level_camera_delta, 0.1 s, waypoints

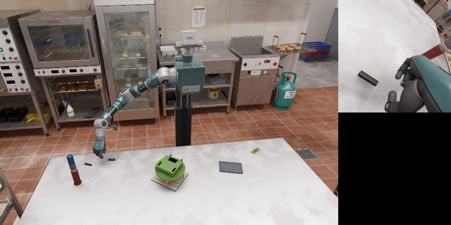R -473 1028 1204, 0 100 0, -1 0 -100, 16, tips 17 26 106, 17 69 107, 7 44 74, -10 40 66, -21 39 60. Base. Camera 1069, -1 50 87, 100 2 0

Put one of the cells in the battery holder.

R525515499500500500499t500500500i500500500m500500500r500500500l500500499 B500500500
